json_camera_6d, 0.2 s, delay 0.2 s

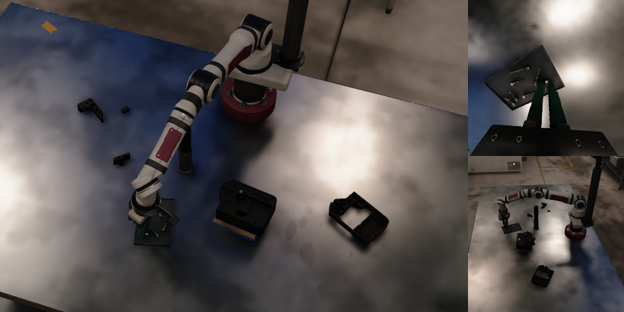R -239 197 1778, -14 54 83, -60 62 -51, 9. Camera 1568, 5 -60 -80
{"arm": {"position": [-0.239, 0.197, 1.778], "rotation": [0.789, 0.569, -0.232, -0.598, 0.622, -0.506], "gripper": 0.009}}

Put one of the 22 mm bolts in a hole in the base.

{"arm": {"position": [-0.236, 0.199, 1.776], "rotation": [0.789, 0.569, -0.232, -0.597, 0.621, -0.507], "gripper": 0.014}}
